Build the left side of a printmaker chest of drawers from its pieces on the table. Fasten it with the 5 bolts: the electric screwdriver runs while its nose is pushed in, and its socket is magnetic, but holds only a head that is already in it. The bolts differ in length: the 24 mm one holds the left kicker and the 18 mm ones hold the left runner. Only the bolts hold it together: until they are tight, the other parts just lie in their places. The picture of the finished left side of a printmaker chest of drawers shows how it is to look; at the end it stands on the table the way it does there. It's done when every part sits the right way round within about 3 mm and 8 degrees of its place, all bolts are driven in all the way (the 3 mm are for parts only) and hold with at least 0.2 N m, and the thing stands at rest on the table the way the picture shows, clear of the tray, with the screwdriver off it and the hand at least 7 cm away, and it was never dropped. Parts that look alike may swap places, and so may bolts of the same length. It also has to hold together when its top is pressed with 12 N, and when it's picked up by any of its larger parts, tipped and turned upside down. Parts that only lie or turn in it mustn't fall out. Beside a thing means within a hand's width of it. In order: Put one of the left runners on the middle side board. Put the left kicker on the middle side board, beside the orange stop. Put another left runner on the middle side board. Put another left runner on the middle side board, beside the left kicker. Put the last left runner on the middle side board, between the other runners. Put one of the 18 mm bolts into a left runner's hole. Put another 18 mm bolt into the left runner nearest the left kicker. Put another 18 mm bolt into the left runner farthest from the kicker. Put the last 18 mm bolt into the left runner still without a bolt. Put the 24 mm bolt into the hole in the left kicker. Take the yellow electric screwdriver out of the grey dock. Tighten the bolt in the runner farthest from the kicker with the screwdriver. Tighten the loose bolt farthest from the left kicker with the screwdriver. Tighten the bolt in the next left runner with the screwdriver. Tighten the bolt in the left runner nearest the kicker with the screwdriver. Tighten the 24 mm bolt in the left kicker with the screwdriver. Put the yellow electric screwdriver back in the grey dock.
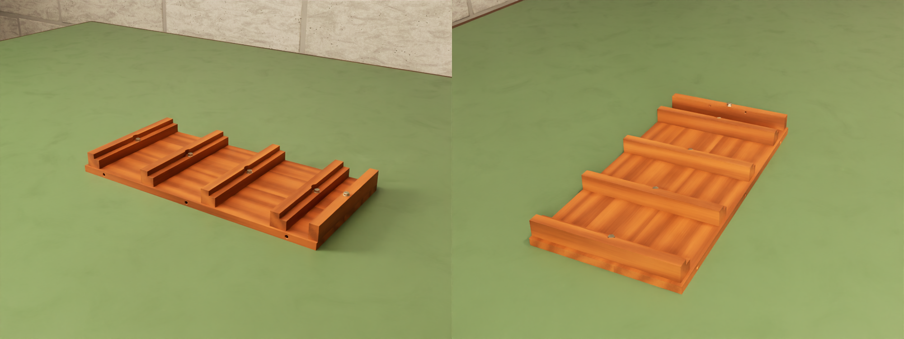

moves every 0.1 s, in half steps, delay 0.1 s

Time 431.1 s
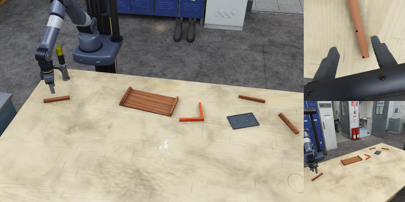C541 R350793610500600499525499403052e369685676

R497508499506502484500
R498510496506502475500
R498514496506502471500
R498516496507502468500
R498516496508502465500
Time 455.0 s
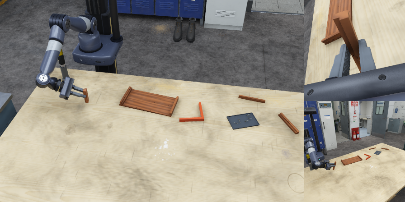C541 R405782585588547504482541410017e367711654

R567494511547506529500
R564494510545510530500
R564494510542514533500
R565494511540516534500
R566498513539518535500
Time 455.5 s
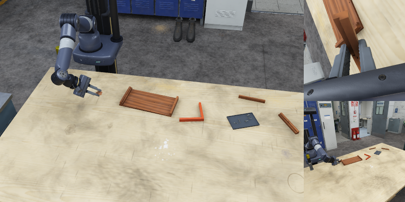C541 R423781587573565521460566436017e381710653

R561506513535520537500
R562512515533522537500
R563520517531524538500
R564526519529526539500
R562528519525528539500
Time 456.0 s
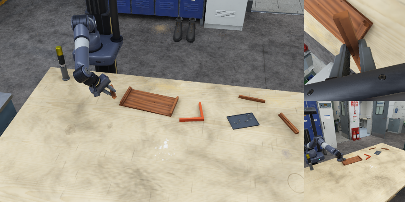C541 R441784591553579531427561469017e396712652

R563528521521530541500
R561526522517530541500
R562524524515532542500
R560522525511534541500
R560520525506536541500
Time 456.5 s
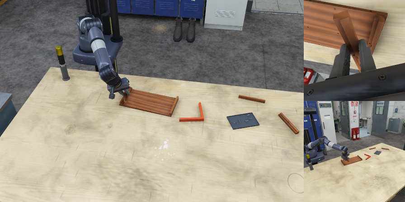C541 R458792596529589535405530503017e412718653

R558520524503536539500
R553524524500532533500
R538530520498524523500
R523530511498516514500
R509526505
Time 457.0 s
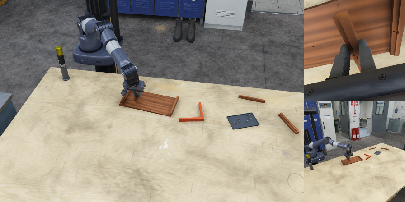C541 R472799601511595530405501530017e425723656

R501518502
R498506501
R499500503
hold
hold
hold
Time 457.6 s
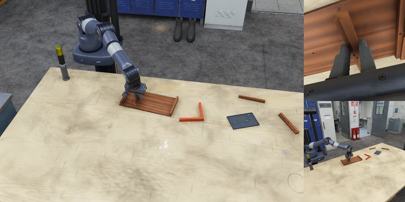C541 R472803602510595530405500532017e427726656

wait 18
R498502501
R498508501
R498514501
R499516503
R499516503
R499510503
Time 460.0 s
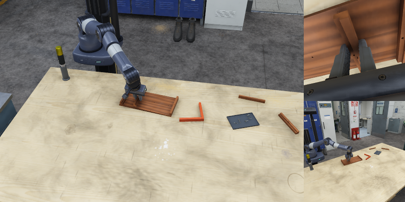C541 R472806601510595530405500532017e427728655

R498506501
R498504501
hold
R499500503
hold
hold
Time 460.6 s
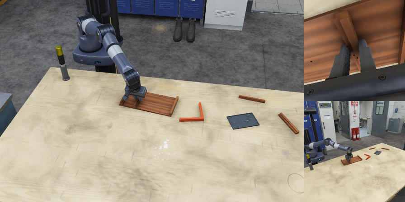C541 R472808601510595530405500532017e427729655

hold
hold
R499500503500500500515
R499500503500500500510
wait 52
R498494501
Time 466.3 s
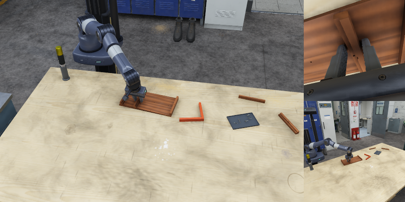C541 R472808601510595530405500532027e427729655

R498486501
R496472502
R497456504498498501500
R486450509494484496500
R470452516489466492529
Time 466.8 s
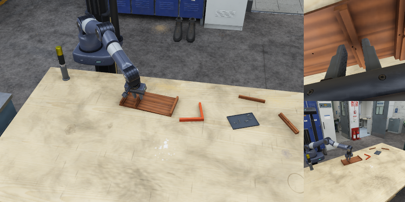C541 R472802602509595529405500530027e427726656

R455462521484454490500
R450474530484448490500
R445482537485448492500
R443486542486448493500
R441488548485446496500
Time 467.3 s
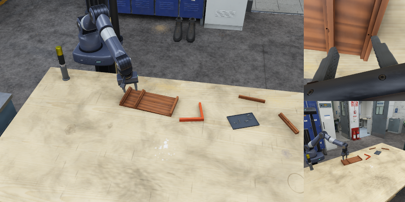C541 R459794609507598520402510485056e420704665

R441490554485446496500
R437490558488446497500
R436492561488446499500
R438494565488446499500
R438496569490446498500
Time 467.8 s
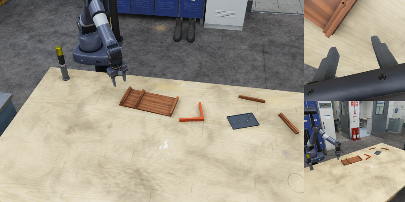C541 R443793624503600509422508437056e412686678

R437498574491448500500
R441500572492450502500
R449500566492456502500
R460500556495466503500
R471500542496476502500
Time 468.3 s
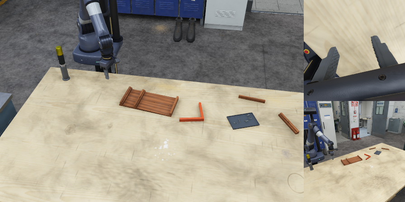C541 R428793642500600501458501409056e403674694

R481500526498484501500
R490500511500492500500
R495500504
hold
hold
hold
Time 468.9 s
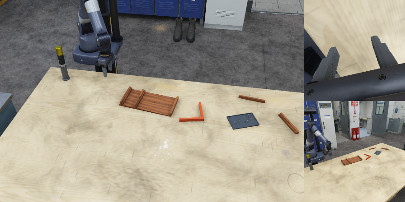C541 R425793647500600500468500405056e401671698

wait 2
B500502500
B500507500
B500513500
B500518500
B500523500
B500529500
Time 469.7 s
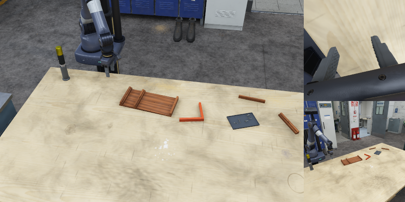C541 R429793646500600500468500405056e406671698

B500534500
B501539500
B501543500
B500548499
B500551499
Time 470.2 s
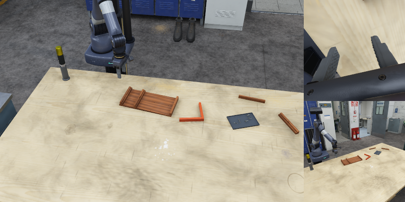C541 R448793642500600500468500405056e425671694

B500555500
B500559500
B500563500
B501565500
B501568499
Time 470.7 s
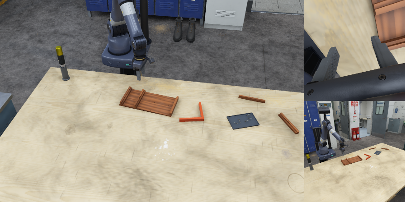C541 R479793637500600500467500405056e455671688

B500570499
B500572500
B500573500
B501573500
B501573500
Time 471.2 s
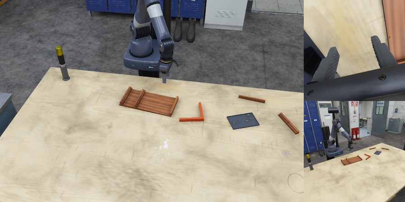C541 R516793629500600500467500406056e492671680

B501574499
B500575499
B500573500
B500572500
B501571500
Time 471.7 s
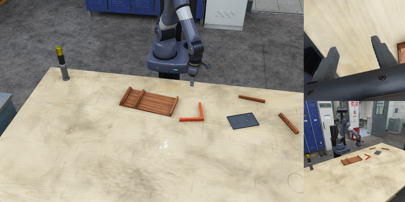C541 R555793621500600500467500406056e532671673

B501569500
B500565499
B500564499
B500560500
B500557500
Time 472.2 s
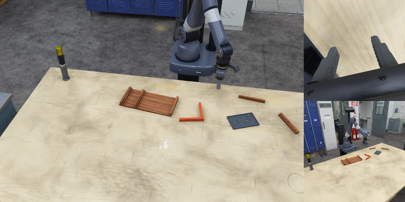C541 R592793614500600500467500406056e568671665

B500553500
B501549500
B501544500
B500540499
B500535500
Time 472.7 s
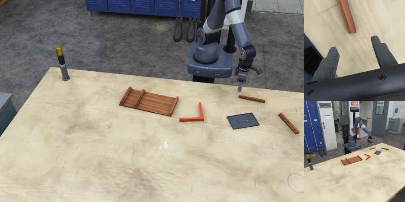C541 R619793608500600500467500406056e595671660

B500530500
B500525500
B500519500
B500514500
B500509500
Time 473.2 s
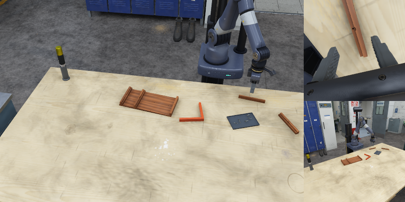C541 R634793605500600500467500406056e611671657

hold
hold
hold
hold
hold
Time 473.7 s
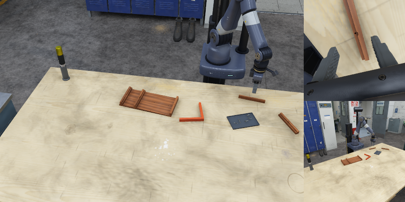C541 R636793605500600500467500406056e613671656

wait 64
R498500501500500500484
R500506500
R503516496
R505534493
R506548490
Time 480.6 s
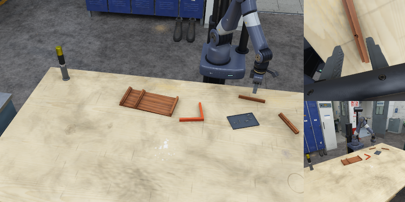C541 R637796604500600500467500406040e614672655

R508552489
R507548492497500499500
R503540496
R498528501
R498520501
